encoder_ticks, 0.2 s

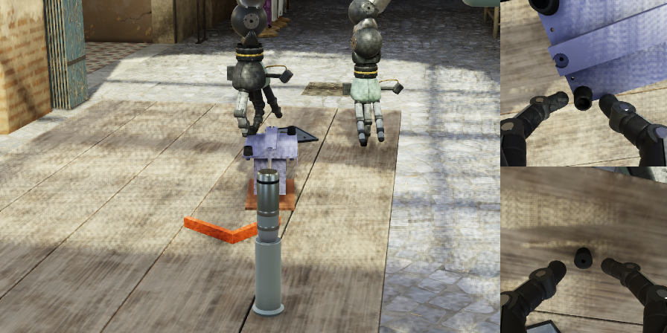R joints 69 76 -119 111 -44 -21 12, 313 -418 36, 0 0 -100, -26 97 0, 34, tips 0 -26 145, 23 103 129, 0 25 146, -23 98 133. L joints 84 -7 -114 62 -67 6 56, 539 -61 131, -1 1 -100, 26 97 1, 29, tips 0 24 145, 23 -101 131, 0 -22 147, -23 -102 129. Torso joints 844. Camera 193 1647 568, 19 -94 -29, -98 -20 -1
2834,2911,695,3307,1551,1814,2189,34,0,-26,145,23,103,129,0,25,146,-23,98,133,3007,1968,747,2753,1286,2116,2690,29,0,24,145,23,-101,131,0,-22,147,-23,-102,129,844

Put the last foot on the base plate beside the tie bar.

2835,2896,674,3289,1574,1818,2186,34,0,-27,145,23,103,129,0,25,146,-23,102,129,3009,1971,748,2758,1287,2115,2691,28,0,24,145,23,-104,128,0,-22,147,-23,-102,130,841
